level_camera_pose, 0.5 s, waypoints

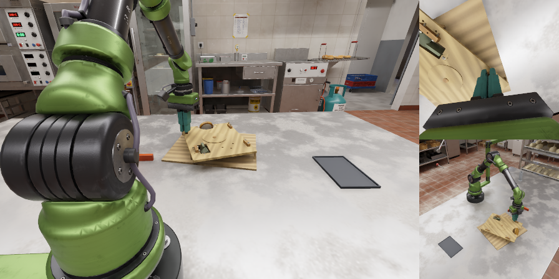R -90 254 641, 0 100 0, -93 0 37, 6. Camera 314, -1 43 90, 100 1 0
R478564410500600500407500537006

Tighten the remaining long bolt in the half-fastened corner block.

R477564411500600500459500591006
